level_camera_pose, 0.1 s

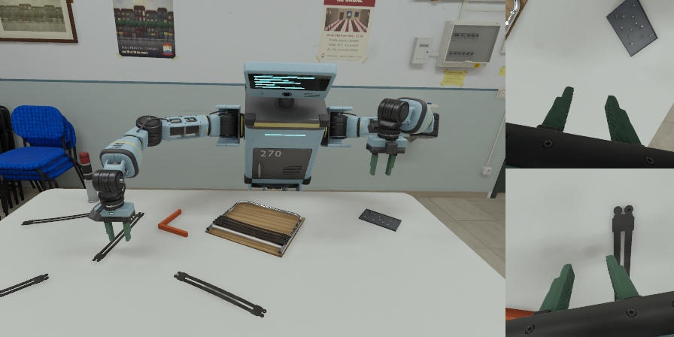R -434 596 816, 1 100 1, -100 1 1, 44. L 445 380 916, 0 100 0, 100 0 2, 44. Base. Camera 654, 1 38 92, 100 -2 0
R391649454501600501400501501044 L611595479500600500600500502044 B500500500

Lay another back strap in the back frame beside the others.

R382649452500600501400500510044
